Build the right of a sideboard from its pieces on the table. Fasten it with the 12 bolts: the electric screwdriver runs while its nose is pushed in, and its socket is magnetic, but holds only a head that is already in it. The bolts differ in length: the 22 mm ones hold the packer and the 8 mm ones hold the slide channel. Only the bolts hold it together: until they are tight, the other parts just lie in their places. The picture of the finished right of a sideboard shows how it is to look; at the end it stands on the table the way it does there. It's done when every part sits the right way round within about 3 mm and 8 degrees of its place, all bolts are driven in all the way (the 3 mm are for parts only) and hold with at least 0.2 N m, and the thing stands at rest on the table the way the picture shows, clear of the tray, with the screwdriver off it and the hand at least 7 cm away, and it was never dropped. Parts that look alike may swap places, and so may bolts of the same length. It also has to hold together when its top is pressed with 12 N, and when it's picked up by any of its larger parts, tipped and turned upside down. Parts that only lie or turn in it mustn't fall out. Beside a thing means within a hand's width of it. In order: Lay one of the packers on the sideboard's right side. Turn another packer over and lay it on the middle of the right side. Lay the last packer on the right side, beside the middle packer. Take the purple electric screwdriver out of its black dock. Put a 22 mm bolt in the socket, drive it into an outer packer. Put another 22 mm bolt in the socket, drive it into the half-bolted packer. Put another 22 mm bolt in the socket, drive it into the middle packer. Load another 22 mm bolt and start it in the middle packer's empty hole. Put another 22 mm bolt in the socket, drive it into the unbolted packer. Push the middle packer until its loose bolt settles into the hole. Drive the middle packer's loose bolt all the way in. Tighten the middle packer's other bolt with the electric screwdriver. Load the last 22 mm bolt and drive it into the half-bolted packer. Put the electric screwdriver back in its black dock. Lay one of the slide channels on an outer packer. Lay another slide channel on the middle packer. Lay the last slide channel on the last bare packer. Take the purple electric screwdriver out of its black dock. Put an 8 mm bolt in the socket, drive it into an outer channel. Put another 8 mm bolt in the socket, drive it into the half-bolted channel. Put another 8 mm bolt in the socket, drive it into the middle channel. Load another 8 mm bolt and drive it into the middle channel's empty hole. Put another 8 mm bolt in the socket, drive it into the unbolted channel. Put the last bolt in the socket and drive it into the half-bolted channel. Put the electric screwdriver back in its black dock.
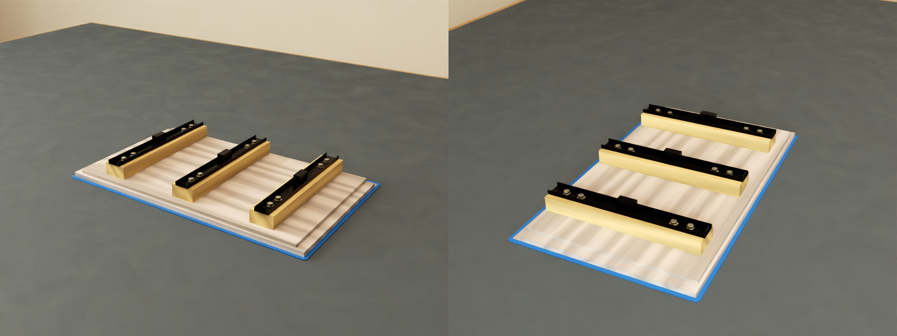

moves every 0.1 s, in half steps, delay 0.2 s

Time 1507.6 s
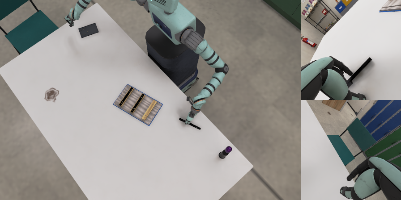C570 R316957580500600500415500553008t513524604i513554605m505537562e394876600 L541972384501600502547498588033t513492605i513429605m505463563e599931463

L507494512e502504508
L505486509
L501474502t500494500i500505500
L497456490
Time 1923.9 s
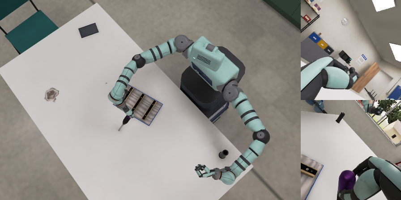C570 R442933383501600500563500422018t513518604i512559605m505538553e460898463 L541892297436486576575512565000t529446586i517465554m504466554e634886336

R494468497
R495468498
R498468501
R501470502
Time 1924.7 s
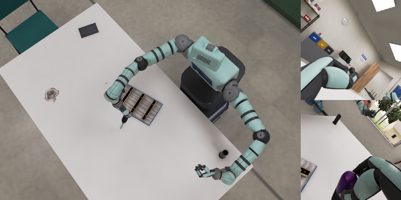C570 R439922381500600500563500422018t512518604i512559605m505538553e463891456 L541892297436486576575512565000t529446586i517465554m504466554e634886336

R503472505
R503476505
R503484505e512500484
R503490505
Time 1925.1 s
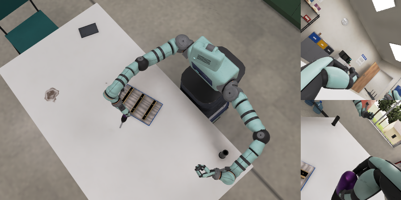C570 R439916381500600500563500422018t512518604i512559605m505538553e465887454 L541892297436486576575512565000t529446586i517465554m504466554e634886336

hold
hold
hold
hold
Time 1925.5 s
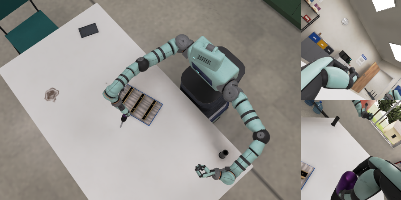C570 R439916381500600500563500422018t512518604i512559605m505538553e465887453 L541892297436486576575512565000t529446586i517465554m504466554e634886336

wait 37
Ri503481495
hold
hold
hold
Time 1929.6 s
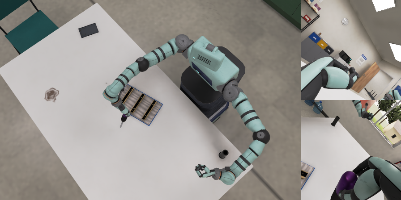C570 R439916381500600500563500422018t512518604i512560605m505538553e465887453 L541892297436486576575512565000t529446586i517465554m504466554e634886336

hold
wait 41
Lt499505505i500504510m500501504
Lt496522516i500500533m500499521
Lt491544520i501475549m499478544
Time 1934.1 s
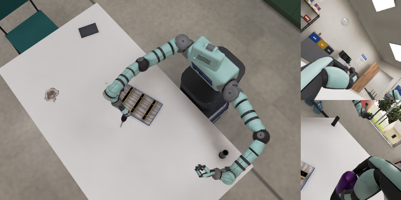C570 R439916381500600500563500422018t512518604i512560605m505538553e465887453 L541892297436486576575512565000t529446586i517465554m504466554e634886336

Lt487552513i502448541m499450545
Lt489540504i501446519m499452530
Lt491526497i500468501m500468509
Lt495513497i499489498m500485500
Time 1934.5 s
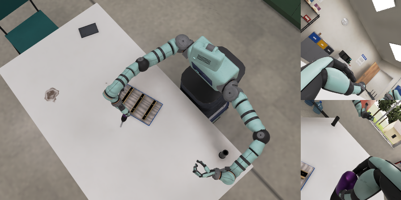C570 R439916381500600500563500422018t512518604i512560605m505538553e465887453 L541892297436486576575512565043t520491607i518433607m504437602e634886336

Li499496499m500490499
hold
Lt499502500i500498500
Lm500499500
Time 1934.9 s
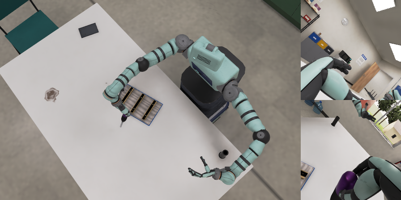C570 R439916381500600500563500422018t512518604i512560605m505538553e465887453 L541892297436486576575512565081t513509603i518412605m503413605e634886336

R504492507t502523493i504477493
R504482507t504533487i506469486
R506474506t504534486i506467485
R514470504499504498500t504535486i506466485
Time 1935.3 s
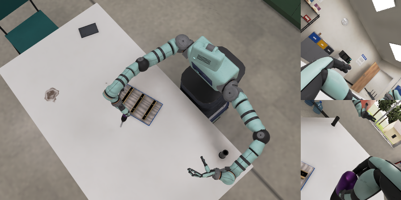C570 R439915381500600500563500422018t512518604i512559605m505538553e465887453 L541892297436486576575512565081t513511603i518412605m503411605e634886336

R522470502501510497500i506466485
R534478499502514495500
R543488499500518491500
R549494497500520491500
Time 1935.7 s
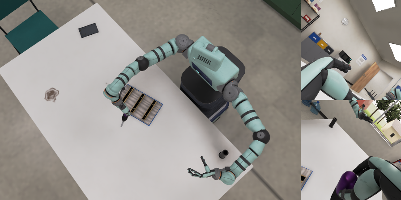C570 R441910380501600501560500420017t512518605i512559605m505538553e465885454 L541892297436486576575512565081t513510603i518413605m503410605e634886336

R550494495501520490500
R549494493500520488500
R551494492500520488500
R552496494501520490500
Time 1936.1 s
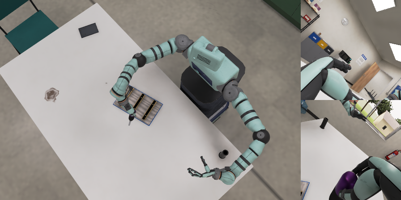C570 R453909378509600501545497411017t512518605i513559605m505538553e460889463 L541892297436486576575512565081t513510603i518413605m503410605e634886336

R551496496501520490500
R551496496500520488500
R550496495500520488500
R550496495501520490500
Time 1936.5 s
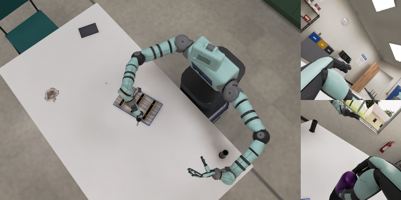C570 R464909376517599500530495405017t512518605i513559605m505538553e458891466 L541892297436486576575512565081t513510603i518413605m503410605e634886336

R550494495501520490500e500492504
R548494496501520490500t505535485
R548494496501518490500
R549496493501518490500
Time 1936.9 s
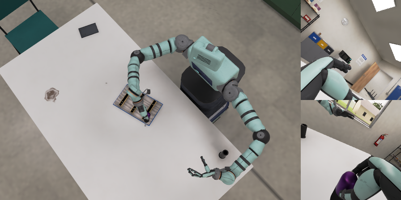C570 R476909374524597498514495401017t512518604i513559605m505538553e458889468 L541892297436486576575512565081t513510603i518413605m503411605e634886336

R549496493501520490500
R548496496501520490500
R546494497500520491500
R538494499500516491500
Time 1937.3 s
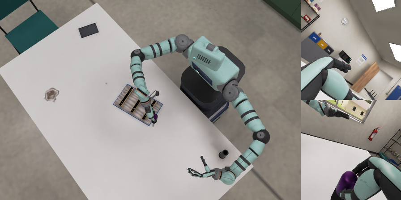C570 R487910371531595496499496400017t512519604i513559606m505538553e458887467 L541892297436486576575512565081t513510603i518413605m503410605e634886336

R528494500501510493500
R514496501501506497500
hold
hold
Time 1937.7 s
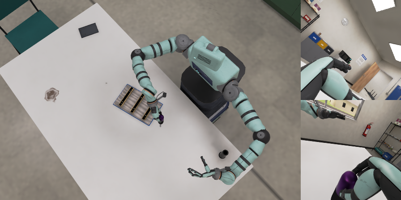C570 R494910370536593492488497401017t512519604i513559606m505538553e459885466 L541892297436486576575512565081t513510603i518413605m503411605e634886336

Rt506534485
hold
Rt506534486
hold
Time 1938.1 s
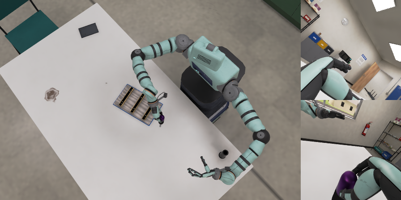C570 R494910370536593492487497401017t512519604i513559606m505538553e459885466 L541892297436486576575512565081t513510603i518413605m503410605e634886336

hold
hold
hold
hold
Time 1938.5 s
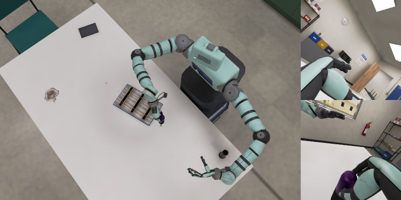C570 R494910370536593492487497401017t514519604i513559606m505538553e459885466 L541892297436486576575512565081t513510603i518413605m503411605e634886336

hold
hold
hold
hold
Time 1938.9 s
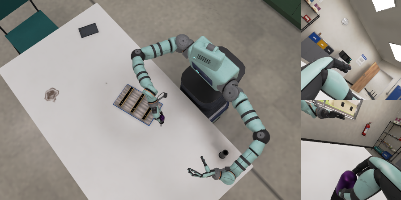C570 R494910370536593492487497401017t514519604i513559606m505538553e459885466 L541892297436486576575512565081t513510603i518413605m503410605e634886336

L500496504t500499500i500499499m500501500
L493502520500498500500t501500500
L482512538499494498500t500499500
L473522559499490498500
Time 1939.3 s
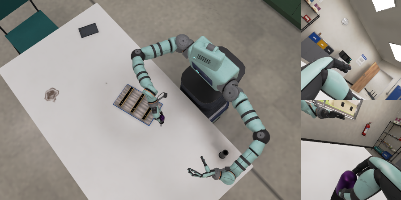C570 R494910370536593492487497401017t514519604i513559606m505538553e459885466 L541892297436486575574512566081t513510603i518414605m503411605e635885336

L466530579499488498500i500498499m500501500
L462536588498488497500
Rt503535485 L461538586498488497500t500499500m500502500
L459538585498486497500i500497499
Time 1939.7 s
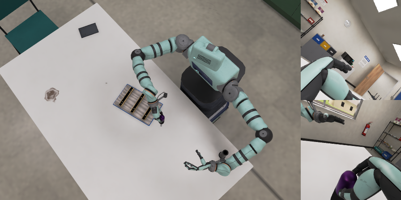C570 R494910370536593492487497401017t514519604i513559606m505538553e459885466 L534899311430487570569511572081t513509603i517416606m503412605e639884338

Rt503534486 L455538587498486497500t500498501i500498499m500502500
L456540589498488497500
L456540589499488498500t500498501i500499499m500502500e469542481
L456538589499486498500
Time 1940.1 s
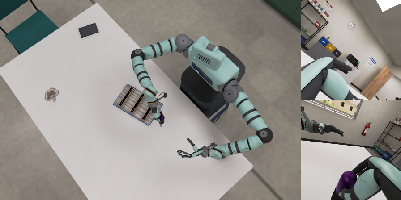C570 R494910370536593492487497401017t513519604i513559606m505538553e459885466 L524908330422490562561510578081t513508604i517417606m504414605e637889337

L458538588498486497500t500498500i500496499
L459540585500486496500t500498501m500501501
L458538584498486497500t500493502i500499500m500503501e430564482
L464530571497488495500t500489502i500505501m500505500
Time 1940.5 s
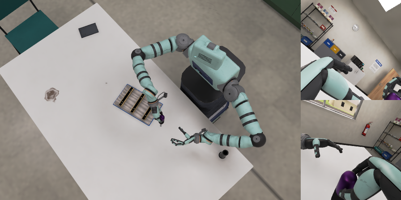C570 R495910370536593492488497401017t513519604i513559606m505538553e459885466 L514918349416491554553509584077t513506605i517417606m504415605e627901333

L475520553498492497500t500484502i500509502m500506500
L488508532497496499500t500485501i500509502m500505500
Lt500509498i500496499m500496500
Lm500495500
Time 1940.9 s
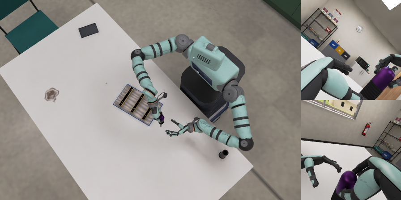C570 R494910370536593492487497401017t513519604i513559606m505538553e459885466 L507925362412494547547508588060t513493607i517422607m504421605e616911331

hold
hold
L499496503
hold
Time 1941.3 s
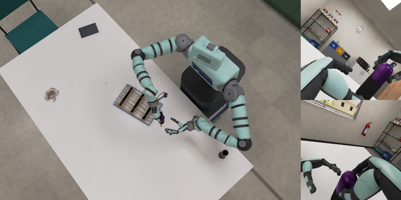C570 R494910370536593492487497401017t513519604i513559606m505538553e459885466 L507925362412494547547509588073t513503605i517419607m504417606e616911331

Rt505534486 Lt500501500
hold
hold
hold
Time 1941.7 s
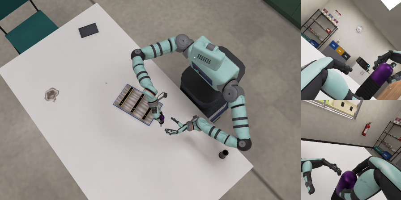C570 R494910370536593492487497401017t513519604i513559606m505538553e459885466 L507925362412494547547509588075t513505605i517419607m504417605e616911331

hold
hold
hold
hold
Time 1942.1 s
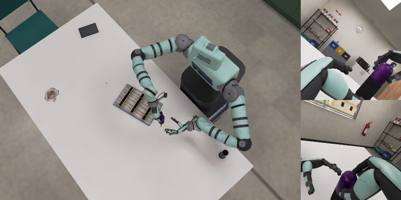C570 R494910370536593492487497401017t513519604i513559606m505538553e459885466 L507925362412494547547509588075t513505605i517418606m504417605e616911331

hold
hold
hold
hold
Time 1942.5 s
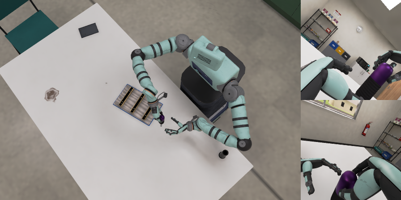C570 R494910370536593492487497401017t513519604i513559606m505538553e459885466 L507925362412494547547509588075t513505605i517418606m504417605e616911331

hold
hold
hold
hold
hold
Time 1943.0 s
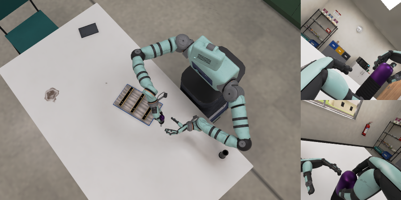C570 R494910370536593492487497401017t513519604i513559606m505538553e459885466 L507925362412494547547509588075t513505605i517418606m504417605e616911331

hold
Rt504534486
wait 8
Ri506466484
hold
hold
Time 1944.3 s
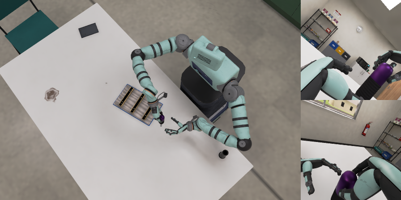C570 R494910370536593492487497401017t513519604i513559606m505538553e459885466 L507925362412494547547509588075t513505605i517418606m504417605e616911331

Rt503534486
hold
hold
hold
